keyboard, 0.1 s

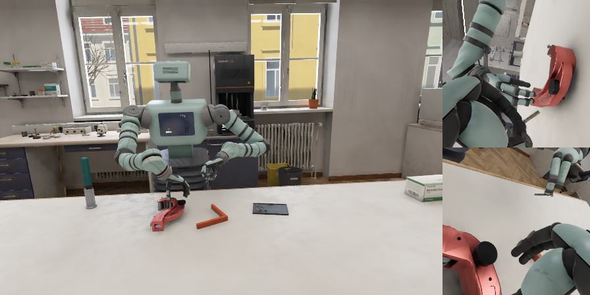R -196 432 1015, 0 100 -1, 84 0 55, 56, tips 13 5 104, 18 73 105, 3 74 105. L -70 403 1118, -8 77 -63, 87 37 34, 0, tips 15 -34 90, 16 -46 91, 6 -37 57. Base. Camera 515, -1 22 98, 100 3 0

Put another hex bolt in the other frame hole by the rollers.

R> x1 L> a9 f3 s1 k1 e1 l2
